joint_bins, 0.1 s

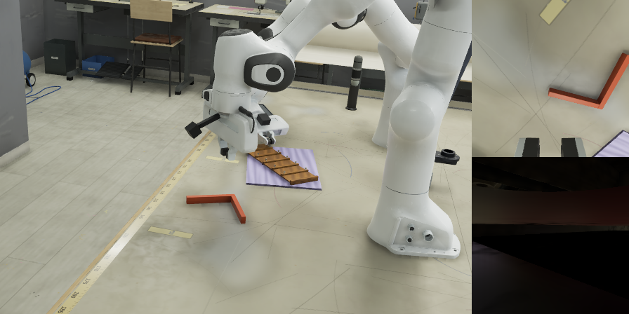R joints 38 48 -25 110 70 95 16, 467 -85 40, -63 69 -35, -74 -68 0, 6. L joints 12 -8 -27 149 -6 38 32, 481 470 200, 0 0 -100, 68 -74 0, 17. Camera 202 1715 701, 19 -91 -37, -97 -23 7

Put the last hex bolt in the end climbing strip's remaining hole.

128 128 128 128 128 128 128 0 128 128 128 128 128 128 128 53
